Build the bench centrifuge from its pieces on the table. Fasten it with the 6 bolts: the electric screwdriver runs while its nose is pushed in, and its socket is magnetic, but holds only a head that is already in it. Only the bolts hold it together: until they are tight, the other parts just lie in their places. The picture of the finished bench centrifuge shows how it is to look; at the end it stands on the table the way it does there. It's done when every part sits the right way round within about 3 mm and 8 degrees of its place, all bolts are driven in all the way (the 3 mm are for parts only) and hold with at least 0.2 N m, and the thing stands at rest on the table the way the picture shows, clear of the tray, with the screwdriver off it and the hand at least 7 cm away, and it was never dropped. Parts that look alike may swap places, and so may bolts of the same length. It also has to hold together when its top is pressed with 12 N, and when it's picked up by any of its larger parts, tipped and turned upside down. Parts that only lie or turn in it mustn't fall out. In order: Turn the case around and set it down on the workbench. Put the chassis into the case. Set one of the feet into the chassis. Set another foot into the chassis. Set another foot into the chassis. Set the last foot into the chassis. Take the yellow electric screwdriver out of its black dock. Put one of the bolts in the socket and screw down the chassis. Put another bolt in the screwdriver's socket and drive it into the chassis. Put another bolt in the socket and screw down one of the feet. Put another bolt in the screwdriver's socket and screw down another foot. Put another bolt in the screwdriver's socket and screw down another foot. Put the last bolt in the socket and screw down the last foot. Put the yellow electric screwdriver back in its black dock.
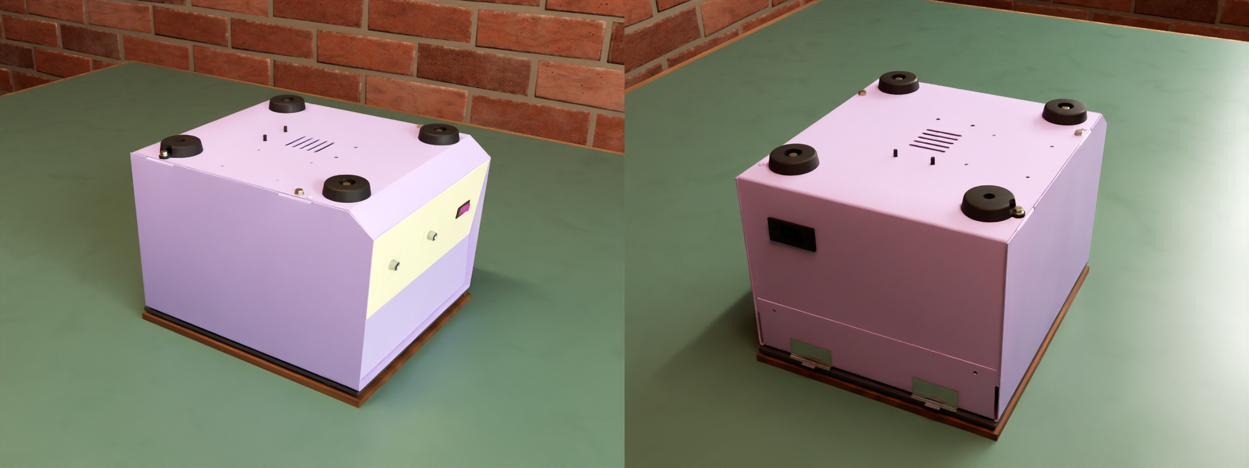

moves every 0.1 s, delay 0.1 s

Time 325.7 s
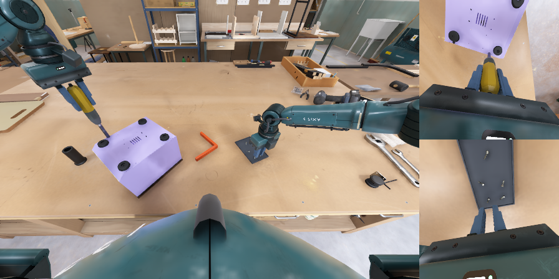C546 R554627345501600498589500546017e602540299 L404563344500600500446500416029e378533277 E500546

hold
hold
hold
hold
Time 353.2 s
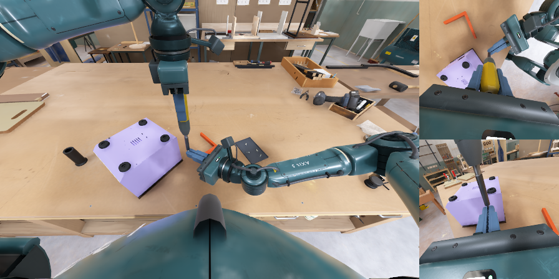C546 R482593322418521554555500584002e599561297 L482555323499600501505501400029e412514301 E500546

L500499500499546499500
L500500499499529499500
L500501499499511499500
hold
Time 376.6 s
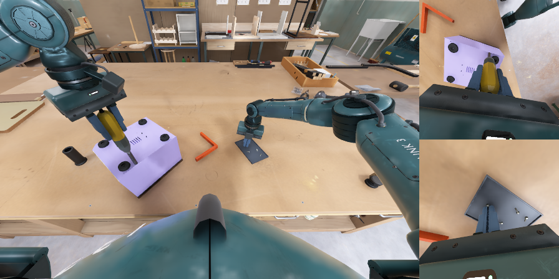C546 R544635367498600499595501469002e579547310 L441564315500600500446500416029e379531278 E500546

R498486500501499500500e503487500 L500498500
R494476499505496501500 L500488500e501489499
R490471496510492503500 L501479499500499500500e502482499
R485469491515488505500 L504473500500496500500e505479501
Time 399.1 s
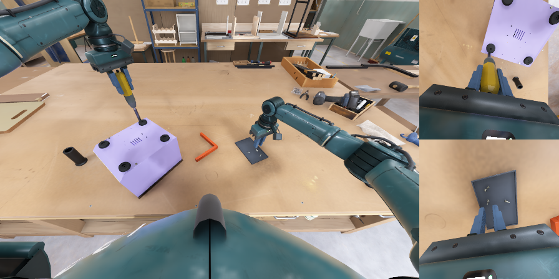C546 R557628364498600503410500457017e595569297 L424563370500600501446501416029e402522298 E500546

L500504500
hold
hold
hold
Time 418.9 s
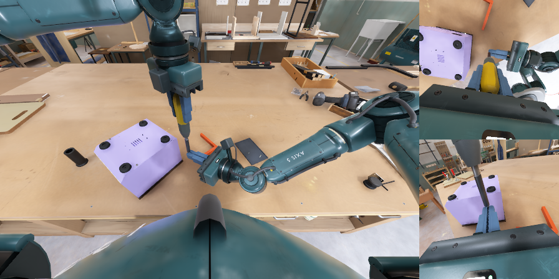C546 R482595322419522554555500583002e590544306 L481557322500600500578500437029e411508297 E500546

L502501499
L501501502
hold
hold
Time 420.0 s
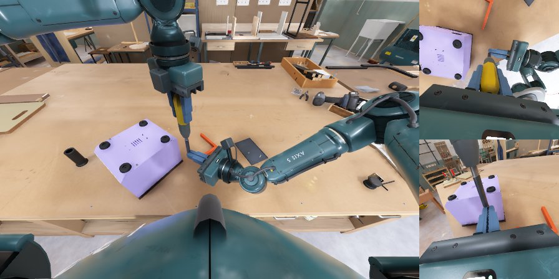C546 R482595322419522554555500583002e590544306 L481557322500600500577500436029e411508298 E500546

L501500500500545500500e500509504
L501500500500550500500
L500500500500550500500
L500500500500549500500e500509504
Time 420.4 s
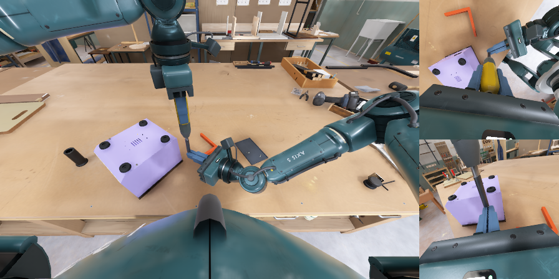C546 R482595322419522554555500583001e590543306 L482557322499600500522500402029e411511299 E500546

L500501500500550500500
L501500500500550500500e500508503
L501501500500537499500
L500501500500516499500
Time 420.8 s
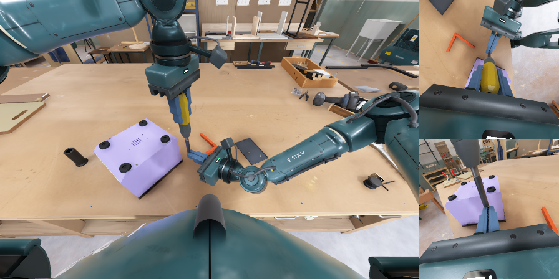C546 R482595322419522554555500583001e590543306 L483557322500600500452500412029e412515301 E500546

L499501499500504500500
hold
hold
hold
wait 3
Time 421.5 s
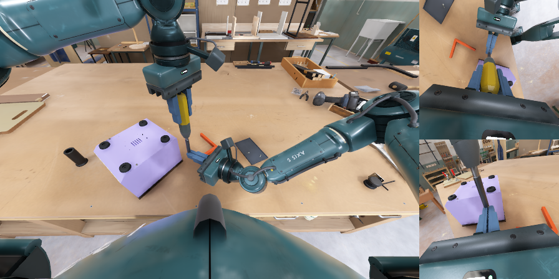C546 R482595322419522554555500583001e590543306 L483557322500600501446501416029e411516301 E500546

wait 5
R500499500500500500514
hold
hold
hold
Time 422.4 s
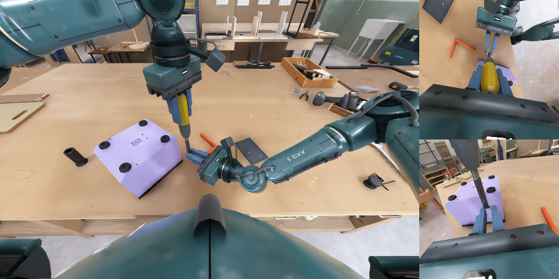C546 R482595322419522554555500583015e590543306 L483557322500600500446500416029e411516301 E500546

R501501499
R503500498 L500497500
R507500496499501500500 L500495500
R514502500495505501500 L499492500
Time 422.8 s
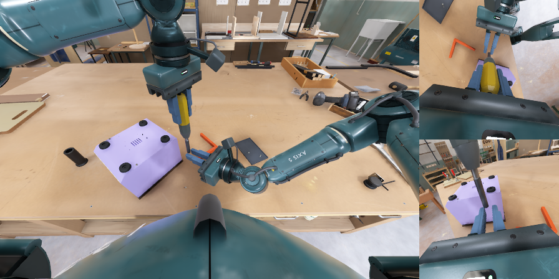C546 R483594321419522554555500583015e591543305 L483557322500600500446500416029e412516301 E500546

R520505507490511501500 L497489501
R524509514485516502500 L486490503
R526511518482519502500 L473495505
R526512519481521502500 L465499506
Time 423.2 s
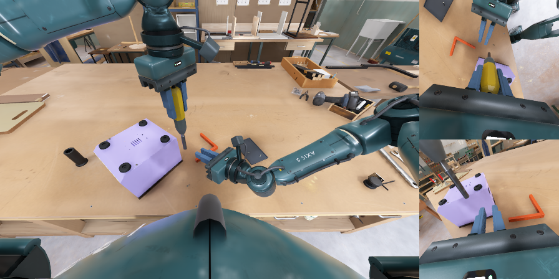C546 R491597325429531563569515571015e595543303 L479553323500600501446500416029e410515300 E500546

R525512519481522502500e502493499 L463500507e472505485
R527513518480522502500 L462499506
R527512518481521502500 L463499505
R528513518481521502500 L463499505e477504483
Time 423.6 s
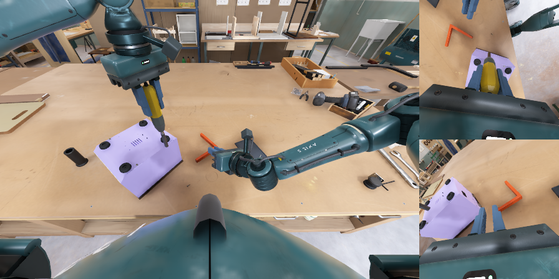C546 R502602333449549571586533539015e597541302 L463554326500600500446500416029e398518294 E500546

R527513517481521502504 L464499506e478497480
R527513516481521502500 L463499506
R527514515480521502500 L463499506
R526515515480521502497 L463499506e483505482
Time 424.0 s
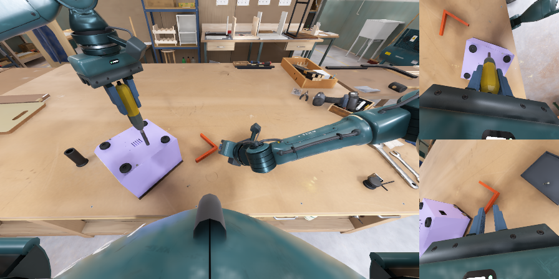C546 R514608340469567567591542500019e599538301 L447554328500600500446500416029e389519286 E500546

R526514515480521502500 L462499506
R526514514481521502500 L462498506
R526514513481521502500 L462498506
R525515513480521502500 L461499506
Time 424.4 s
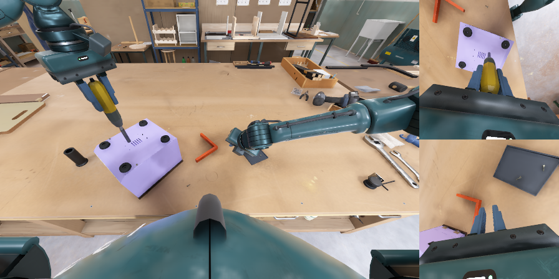C546 R525614347486584552583539461016e599535301 L431554330500600500446500416029e382521279 E500546

R524515513480521502500 L462499506
R523517512480521502504e492503505 L464500506e491503487
R523518512480521502500 L467500506
R521520510481521502500 L471501505
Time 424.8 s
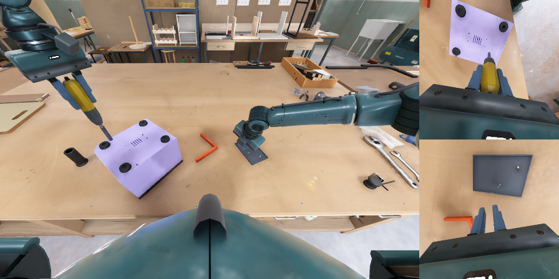C546 R535620353496596528564524427020e597536302 L415554333500600500446500416029e377524273 E500546

R517522508481521502497 L476503504
R513520505484518502500 L481504503
R510515504487514502500 L486503502
R505508502493508501500 L493501501
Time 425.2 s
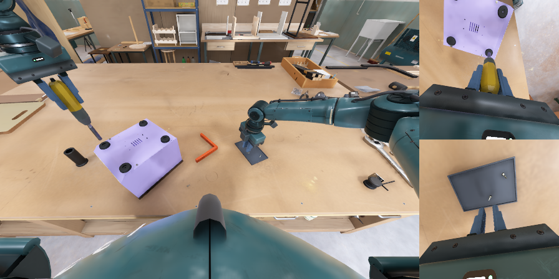C546 R541629357497600503541504409017e592543305 L405556334500600500446500416029e375526270 E500546

hold
R500500500
hold
hold
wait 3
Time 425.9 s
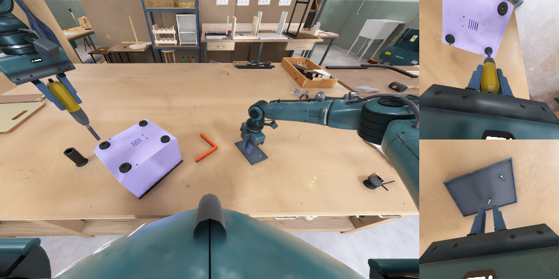C546 R542630357497600500536501407017e590545306 L404556335500600500446500416029e375526269 E500546

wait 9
L500500500
L501502500
L501504500
L500504500
L500504500
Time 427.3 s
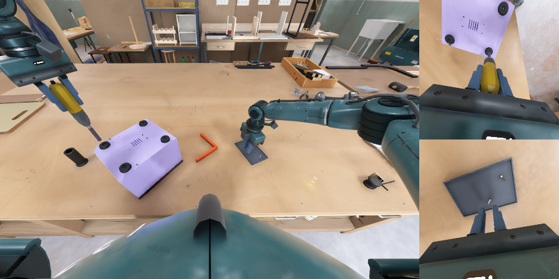C546 R542630357497600500536501407017e590545306 L404557335500600500446500416029e375527269 E500546

L501504500
L501505500
L500505500
L500504500
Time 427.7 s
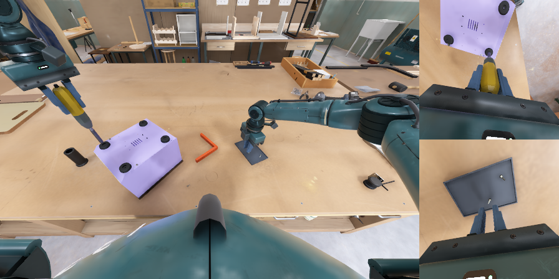C546 R542630357497600500536501407017e590545306 L404560335500600500446500416029e374528269 E500546

L500502500
L500501500
L500501500
L500501500
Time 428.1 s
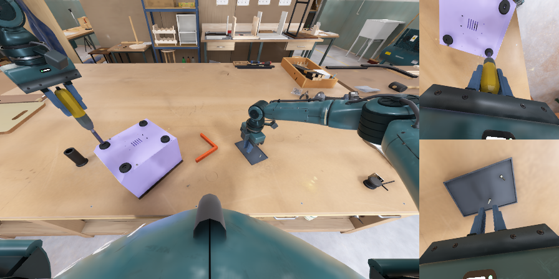C546 R542630357497600500536501407017e590545306 L404561335500600500446500416029e374528269 E500546

L500501500
L499501500
L499502500
L500502500
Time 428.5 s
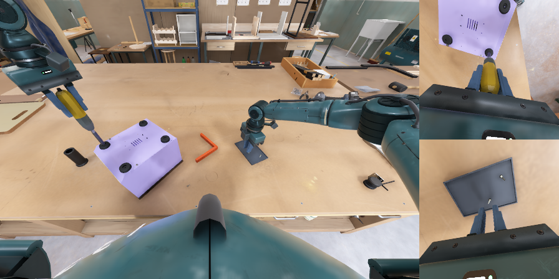C546 R542630357497600500536501407017e590545306 L404562335500600500446500416029e374529269 E500546

L500501500
L500501500
hold
L500501500
L500502500
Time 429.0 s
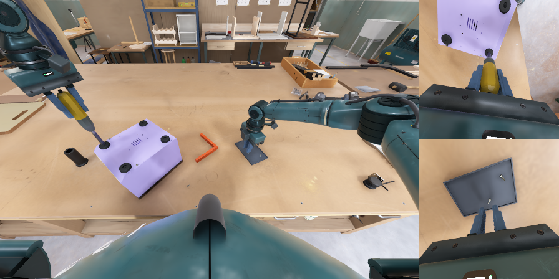C546 R542630357497600500536501407017e590545306 L404563335500600500446500416029e374529269 E500546

L500499500
hold
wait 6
L500499502
hold
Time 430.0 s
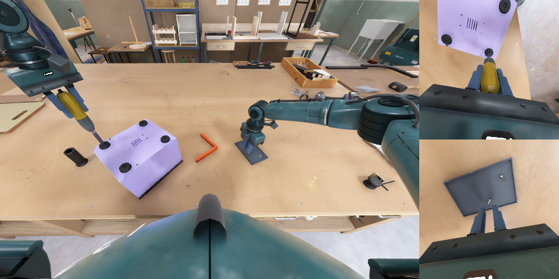C546 R542630357497600500536501407017e590545306 L404563335500600500446500416029e374529269 E500546

L499500501
L499500499
L500499498
hold
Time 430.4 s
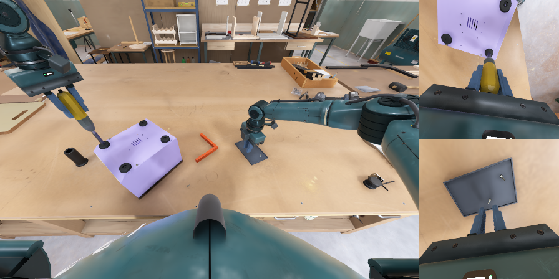C546 R542630357497600500536501407017e590545306 L403563335500600500446500416029e374529269 E500546

L502498500
hold
L500499502
L498499501
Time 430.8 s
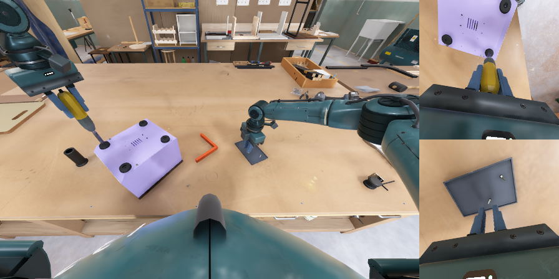C546 R542630357497600500536501407017e590545306 L404563335500600500446500416029e374529269 E500546

L498499499
L498499497
L500499497
L502499498
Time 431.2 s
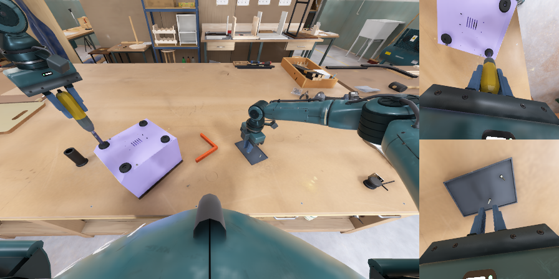C546 R542630357497600500536501407017e590545306 L403563335500600500446500416029e374529268 E500546

L504499500
L503499502
L500499501
L498500500
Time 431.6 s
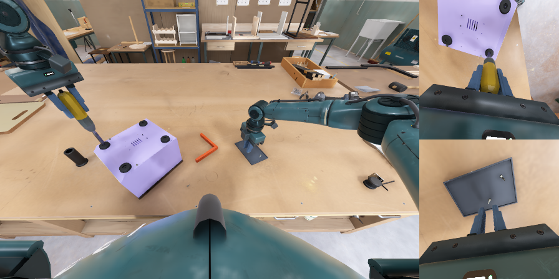C546 R542630357497600500536501407017e590545306 L404563335500600500446500416029e374529269 E500546

L498501500
L500502500
L500503500
L500503500
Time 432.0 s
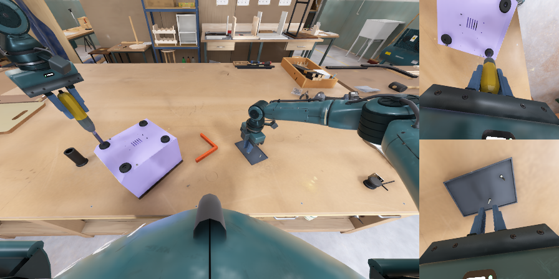C546 R542630357497600500536501407017e590545306 L404564335500600500446500416029e374529269 E500546

L500504500
hold
L500503501
hold
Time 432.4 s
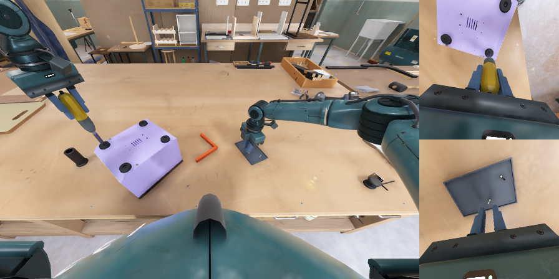C546 R542630357497600500536501407017e590545306 L404564335500600500446500416029e374530269 E500546

L500503500
hold
hold
hold
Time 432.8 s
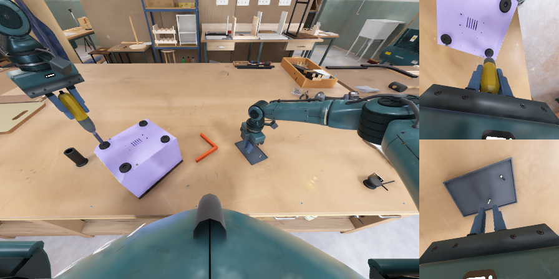C546 R542630357497600500536501407017e590545306 L404564335500600500446500416029e374530269 E500546

hold
L499503500
hold
L500503500
hold
L500504500
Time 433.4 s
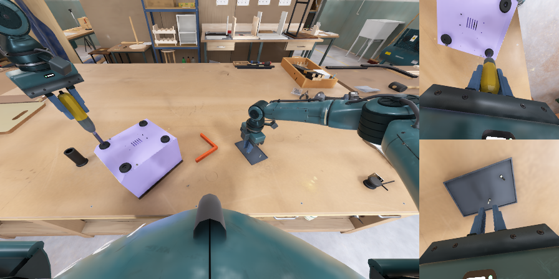C546 R542630357497600500536501407017e590545306 L404564335500600501446500416029e374530269 E500546

hold
hold
hold
hold
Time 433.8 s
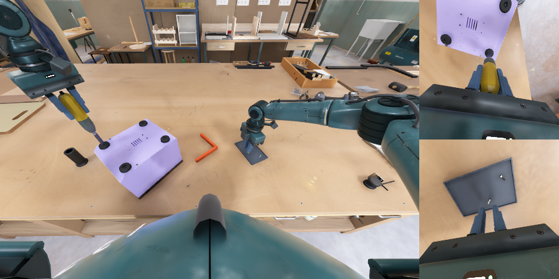C546 R542630357497600500536501407017e590545306 L404564335500600500446500416029e374530269 E500546

L500503500
hold
hold
hold
L500504500
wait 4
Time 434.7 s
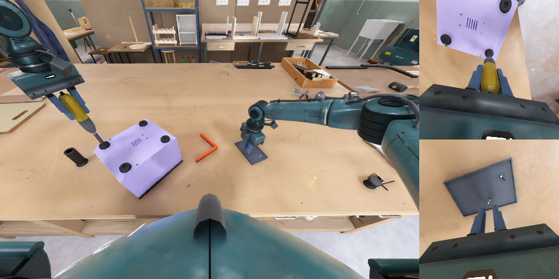C546 R542630357497600500536501407017e590545306 L404564335500600500446500416029e374530269 E500546

hold
hold
hold
hold
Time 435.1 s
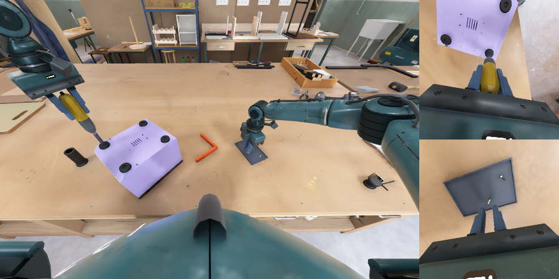C546 R542630357497600500536501407017e590545306 L404564335500600501446500416029e374530269 E500546

L500504500
hold
hold
hold
